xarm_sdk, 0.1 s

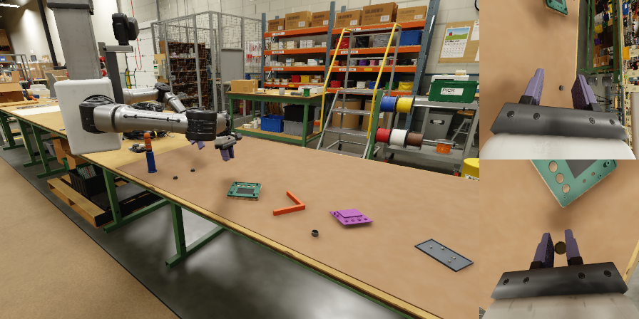R 530 -177 132, 11 -16 -98, -85 -52 -1, 22. L 443 63 141, -3 -88 -47, -69 -33 65, 50. Base. Camera 170 -1258 537, 34 88 -35, 93 -37 -2
right.set_servo_cartesian([529.8, -177.1, 131.6, -179.2, -11.0, -58.7])
right.set_gripper_position(198)
left.set_servo_cartesian([442.9, 63.1, 141.0, 126.2, -36.7, -25.4])
left.set_gripper_position(450)
base.move(0.0, 0.0, 0.0)

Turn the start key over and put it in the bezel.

right.set_servo_cartesian([541.5, -194.5, 125.3, -178.9, -17.0, -51.8])
right.set_gripper_position(138)
left.set_servo_cartesian([436.1, 58.6, 133.4, 131.9, -39.7, -32.5])
base.move(-0.1, 0.1, 0.0)
